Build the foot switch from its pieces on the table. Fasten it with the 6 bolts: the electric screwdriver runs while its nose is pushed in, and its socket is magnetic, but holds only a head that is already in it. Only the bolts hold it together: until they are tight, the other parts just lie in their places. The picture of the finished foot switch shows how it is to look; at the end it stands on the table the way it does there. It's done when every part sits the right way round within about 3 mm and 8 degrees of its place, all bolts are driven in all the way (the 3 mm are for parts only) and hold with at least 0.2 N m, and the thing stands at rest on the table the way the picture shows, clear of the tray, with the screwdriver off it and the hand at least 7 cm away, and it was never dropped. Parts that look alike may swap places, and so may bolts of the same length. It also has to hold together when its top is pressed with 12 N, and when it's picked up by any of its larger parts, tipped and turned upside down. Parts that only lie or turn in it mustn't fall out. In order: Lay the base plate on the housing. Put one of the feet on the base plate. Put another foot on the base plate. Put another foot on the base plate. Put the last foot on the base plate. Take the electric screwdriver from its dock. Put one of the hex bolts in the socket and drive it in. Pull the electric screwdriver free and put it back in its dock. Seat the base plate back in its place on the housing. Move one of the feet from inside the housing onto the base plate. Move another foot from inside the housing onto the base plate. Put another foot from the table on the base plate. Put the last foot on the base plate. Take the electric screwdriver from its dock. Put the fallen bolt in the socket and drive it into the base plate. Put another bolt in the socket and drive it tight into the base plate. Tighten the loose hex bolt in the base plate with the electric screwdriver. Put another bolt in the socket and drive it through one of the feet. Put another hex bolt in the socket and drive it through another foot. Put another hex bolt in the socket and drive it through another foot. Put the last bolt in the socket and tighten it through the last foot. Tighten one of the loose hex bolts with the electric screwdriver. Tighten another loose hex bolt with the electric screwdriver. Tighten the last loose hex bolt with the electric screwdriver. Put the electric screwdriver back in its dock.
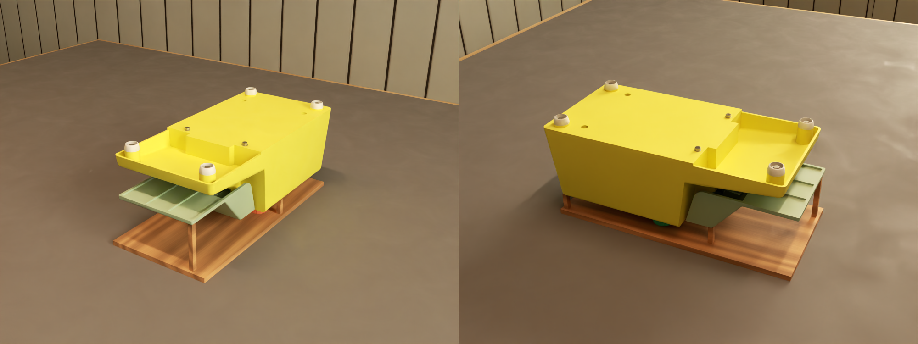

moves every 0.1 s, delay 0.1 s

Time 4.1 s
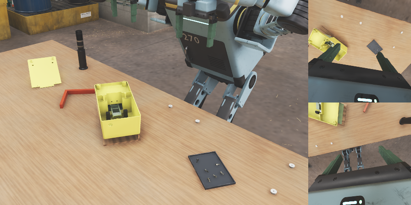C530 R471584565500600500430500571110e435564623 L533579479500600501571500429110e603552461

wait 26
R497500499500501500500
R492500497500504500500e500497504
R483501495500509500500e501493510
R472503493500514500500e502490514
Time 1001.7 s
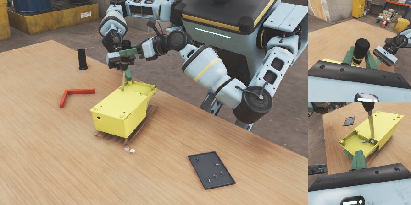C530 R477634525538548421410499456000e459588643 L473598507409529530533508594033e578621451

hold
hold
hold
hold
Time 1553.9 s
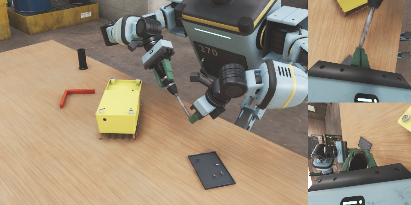C530 R512610467527559424441573535032e457601571 L532634451462583539571499571003e630595432

R504502497
R503502498499500499500
L498498503
hold
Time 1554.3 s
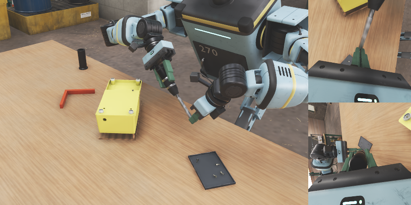C530 R513610467528559424441573535032e458601570 L532634451462584539571499571003e630595432

hold
hold
L498497502
hold
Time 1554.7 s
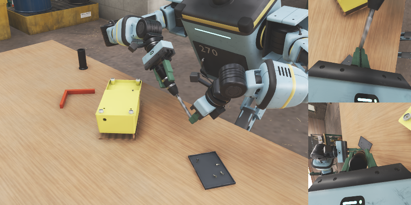C530 R513610467528559424441573535032e458601571 L532634451462584539571499571003e630595432

R502501498
hold
L498498502
hold
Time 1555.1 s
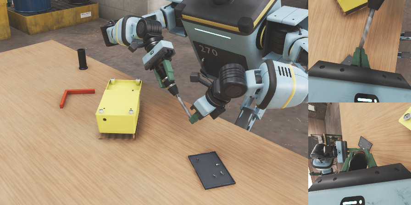C530 R513610467528559424441573534032e458601571 L532634451462584539571499571003e630595432

hold
L498498503
hold
hold
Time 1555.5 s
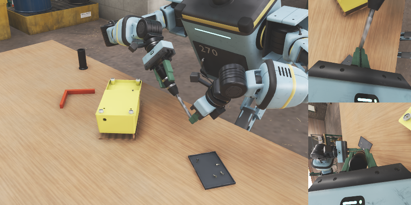C530 R513610467528559424441573535032e458601571 L532634451462584539571499571003e630595432

L498497502
R501499500 L498498502
R500498501 L498498502501500501512
R500498501
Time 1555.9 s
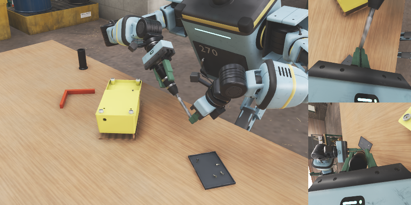C530 R513610467528559424441573535032e458601571 L532634451462583540571499571003e630595432

hold
hold
hold
hold
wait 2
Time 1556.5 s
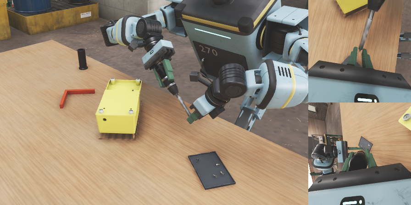C530 R513610467528558424441573534032e458602571 L532634451461583540571499571015e630595432

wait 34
L500501500
R498497502 L500502499
R494494505501500501500 L498502498
R488490510503500504500 L493500498
R481486515505500506500 L484497499
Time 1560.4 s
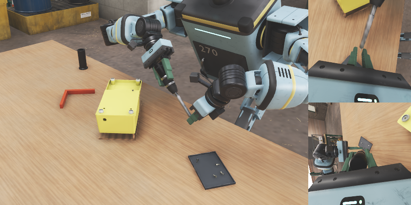C530 R512609468528559424441573535032e457601572 L531634451461583540571499571015e630595432

R473482520508501509500 L473492501
R467481523510501511500 L465488504
R463480525512501513500 L459485508
R461480527513501514500 L455485511499500500497e455490503
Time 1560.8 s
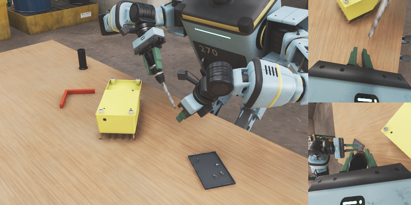C530 R501602476518570431432560543032e454591577 L521631451461583540571499571015e619595431

R460481527513501514500 L453486512499500500496
R458484528513501514500 L454488513
R456487528514501513500 L453490514
R456491528515500513500e500479512 L453493515500500501497
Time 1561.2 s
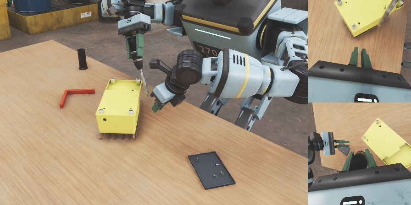C530 R484594488502584446423535553032e453579582 L501626456462583540571499570011e599591434

R458496527514500512500 L454498515
R463502524512500511500 L456503513500500501503
R470506519510500509500 L459510512
R479508513508500506500 L465516510
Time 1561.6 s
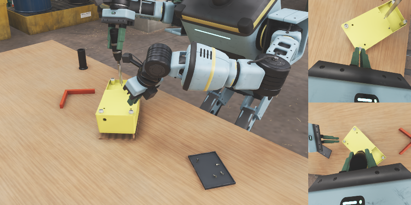C530 R466593500486592465419510558032e453572587 L481624462461583540571499570008e579590443

R488507507 L474519507
R495505503502500502500 L483517505
L491512503
L496507501
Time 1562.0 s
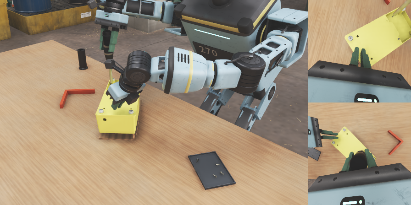C530 R460596504481594472419501558032e452573588 L469631466461583540571499570008e567593451

hold
L500501500
hold
hold
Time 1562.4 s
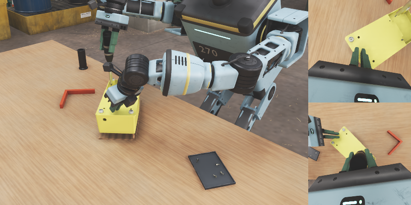C530 R460596504480594472419500558032e452573588 L468633466461583540571500570008e566593452

hold
hold
hold
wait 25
R500500500
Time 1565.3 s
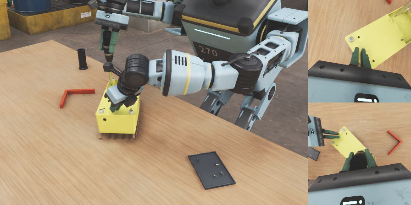C530 R460596504480594472419500558032e452573588 L468633466461583540571500570008e567594452

R500502499
R501505499
R501507499
R501508499
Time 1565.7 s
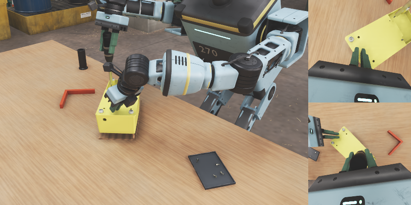C530 R460597503480594472419500558032e452573588 L468633466461583540571500570008e567594452

R500507500
R500504500
R500503500
hold
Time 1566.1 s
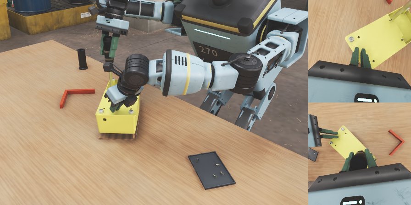C530 R460600503480594472419500558032e452575588 L468633466461583540571500570008e567594452

R500501500
R500501500
hold
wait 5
R500500501
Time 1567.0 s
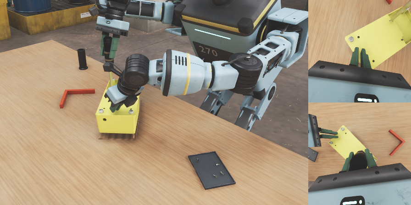C530 R460601503480594472419500558032e452575588 L468633466461583540571500570008e567594452

R500499501
hold
hold
R500500500
R500501500
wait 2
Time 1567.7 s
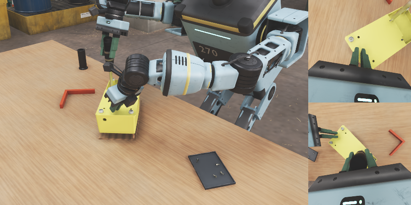C530 R460601503480594472419500558032e452575589 L468633466461583540571500570008e567593452

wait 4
R499499500
hold
hold
hold
R501500500
R501501500
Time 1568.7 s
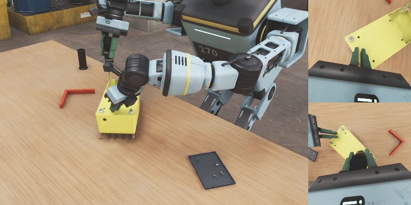C530 R460601503480594472419500558032e452575589 L468633466461583540571500570008e567594452

hold
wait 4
R500500499
R500498499
hold
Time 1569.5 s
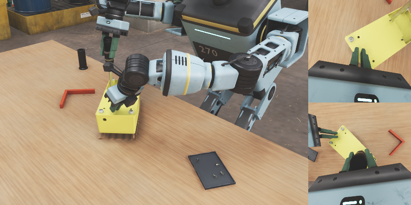C530 R460601503480594472419500558032e452575589 L468633466461583540571500570008e567594452

R499499500
R500500500
R500501500
hold
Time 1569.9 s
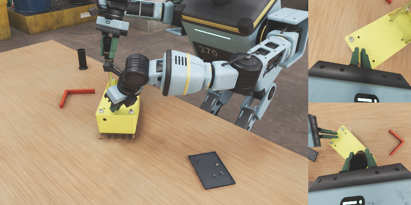C530 R460601503480594472419500558032e452575588 L468633466461583540571500570008e567594452

hold
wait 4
R500500501
hold
R501501500
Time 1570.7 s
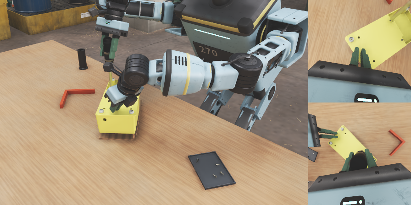C530 R460602503480594472419500558032e452576589 L468633466461583540571500570008e567593452

R501501500
R501502500
hold
hold
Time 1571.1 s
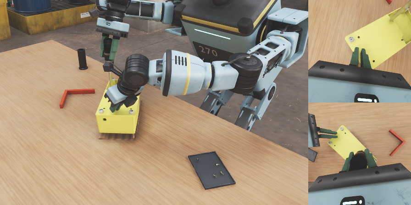C530 R460602503480594472419500558032e452576589 L468633466461583540571500570008e567594452

hold
hold
hold
hold
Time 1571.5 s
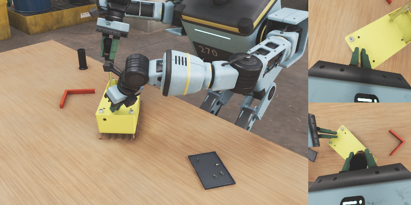C530 R460602503480594472419500558032e452576589 L468633466461583540571500570008e567594452

R500500501
R500500502
hold
R500500500
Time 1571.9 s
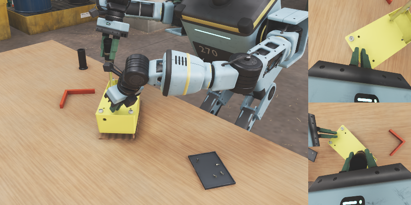C530 R460602503480594472419500558032e452576589 L468633466461583540571500570008e567594452

R500500498
hold
R500500497
hold
